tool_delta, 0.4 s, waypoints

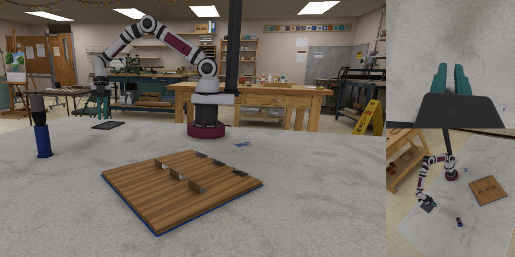R -398 222 1018, 7 95 -31, -97 -1 -24, 11. Camera 295, 0 26 97, 100 -2 0

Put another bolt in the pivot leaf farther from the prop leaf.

R344503475499470461500
